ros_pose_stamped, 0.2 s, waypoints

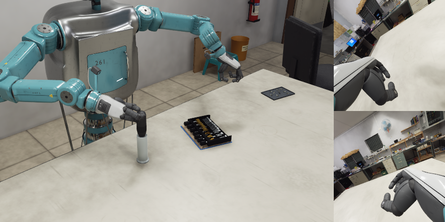R 647 -204 289, 26 88 -40, 96 -28 1, 7, tips 18 31 107, 18 63 108, 6 44 74. L 502 400 162, 0 0 -100, -77 -64 0, 7, tips 18 -31 106, 18 -62 107, 6 -43 74. Base. Camera 1418 -788 823, -66 58 -48, 66 75 0
right_pose: {position: {x: 0.6472, y: -0.2039, z: 0.2890}, orientation: {x: -0.667, y: -0.504, z: -0.441, w: 0.327}}
right_gripper: {position: 0.0071}
right_thumb: {thumb_x: 0.0177, thumb_y: 0.0313, thumb_z: 0.1065}
right_index: {index_x: 0.0179, index_y: 0.0630, index_z: 0.1075}
right_middle: {middle_x: 0.0061, middle_y: 0.0437, middle_z: 0.0741}
left_pose: {position: {x: 0.5023, y: 0.3999, z: 0.1620}, orientation: {x: 0.907, y: -0.422, z: 0.001, w: 0.001}}
left_gripper: {position: 0.0066}
left_thumb: {thumb_x: 0.0176, thumb_y: -0.0313, thumb_z: 0.1060}
left_index: {index_x: 0.0183, index_y: -0.0623, index_z: 0.1072}
left_middle: {middle_x: 0.0064, middle_y: -0.0435, middle_z: 0.0740}
base: {forward: 0.0000, left: 0.0000, turn_left: 0.000}

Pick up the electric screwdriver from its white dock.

right_pose: {position: {x: 0.6173, y: -0.1774, z: 0.2790}, orientation: {x: -0.670, y: -0.413, z: -0.526, w: 0.321}}
right_gripper: {position: 0.0067}
right_thumb: {thumb_x: 0.0178, thumb_y: 0.0312, thumb_z: 0.1065}
right_index: {index_x: 0.0180, index_y: 0.0626, index_z: 0.1082}
right_middle: {middle_x: 0.0066, middle_y: 0.0438, middle_z: 0.0742}
left_pose: {position: {x: 0.5022, y: 0.3996, z: 0.1628}, orientation: {x: 0.907, y: -0.421, z: -0.001, w: 0.003}}
left_gripper: {position: 0.0068}
left_thumb: {thumb_x: 0.0176, thumb_y: -0.0312, thumb_z: 0.1059}
left_index: {index_x: 0.0178, index_y: -0.0614, index_z: 0.1071}
left_middle: {middle_x: 0.0064, middle_y: -0.0437, middle_z: 0.0732}
base: {forward: 0.0001, left: -0.0002, turn_left: 0.000}
